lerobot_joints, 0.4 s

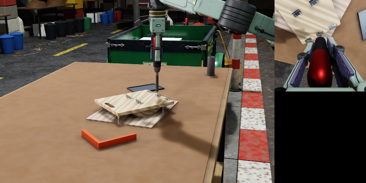R joints -62 106 77 98 73 100 -57, 714 93 204, 1 0 -100, 31 -95 0, 29. Torso joints 610. Base. Camera 386 1511 483, 27 -92 -28, -96 -27 -2
{"j1.pos": -62.3, "j2.pos": 105.8, "j3.pos": 76.7, "j4.pos": 98.0, "j5.pos": 72.6, "j6.pos": 99.9, "j7.pos": -56.9, "grip.pos": 24, "t1.pos": 609.7, "forward.pos": 0.0, "left.pos": 0.0, "turn_left.pos": 0.0}

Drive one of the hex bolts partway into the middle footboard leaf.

{"j1.pos": -62.3, "j2.pos": 105.4, "j3.pos": 77.3, "j4.pos": 97.7, "j5.pos": 73.4, "j6.pos": 99.4, "j7.pos": -56.4, "grip.pos": 12, "t1.pos": 609.8, "forward.pos": 0.0, "left.pos": 0.0, "turn_left.pos": 0.0}
